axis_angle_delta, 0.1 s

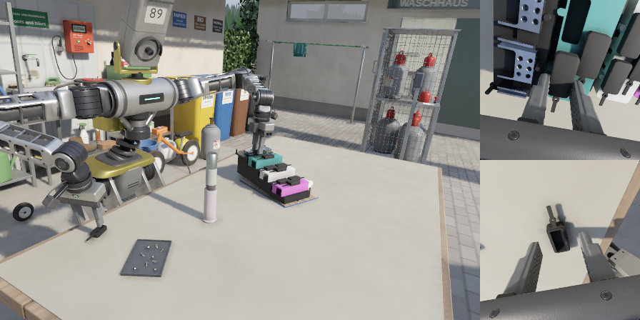R 231 -359 55, -10 25 -96, -93 -37 0, 45. L 405 279 148, -4 -1 -100, 92 -40 -4, 25. Base. Camera 963 -850 526, -46 83 -32, 86 51 7

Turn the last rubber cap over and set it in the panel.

right position: -0.4 1.5 -0.9; rotation: -0.04 0.16 0.99 0.3
left position: -0.1 -0.3 -0.6; rotation: -0.05 1.00 -0.08 4.5; gripper: 0.0
base: 0.0 0.0 0.0
